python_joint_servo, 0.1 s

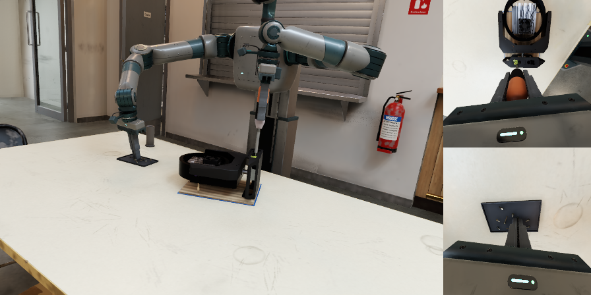R joints 79 30 -109 72 -82 72 43, 631 -231 17, -23 2 -97, -4 -100 -1, 2. L joints 83 54 -74 103 -92 100 -7, 597 335 286, 0 -2 -100, -83 -55 1, 35. Torso joints 756. Base. Camera 1597 917 475, -78 -57 -26, -60 79 8
right.servo_j([1.371, 0.517, -1.904, 1.259, -1.437, 1.262, 0.752])
right.gripper.move(0.002)
left.servo_j([1.446, 0.935, -1.291, 1.805, -1.599, 1.751, -0.129])
left.gripper.move(0.035)
torso.move(0.756)
base.move(0.000, 0.000, 0.000)

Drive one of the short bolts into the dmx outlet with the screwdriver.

right.servo_j([1.370, 0.517, -1.904, 1.258, -1.436, 1.262, 0.751])
right.gripper.move(0.000)
left.servo_j([1.444, 0.934, -1.292, 1.805, -1.601, 1.749, -0.128])
left.gripper.move(0.025)
